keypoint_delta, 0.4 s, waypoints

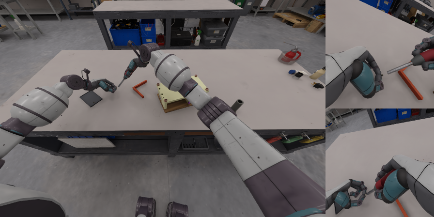R -240 460 613, -67 67 -31, -9 34 93, 22, tips 20 35 153, 33 77 155, 9 77 154. L -335 557 568, 77 64 -2, 25 -33 -91, 0, tips 24 -50 133, 28 -66 135, 9 -55 82. Base. Head 8 54. Camera 599, 0 81 59, 100 0 0

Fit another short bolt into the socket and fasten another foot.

R500499500499506514502495486t504526492i498486495m501492497 L506495503495505491492508499t500498499i500502499m500500502 B500500500 E499500
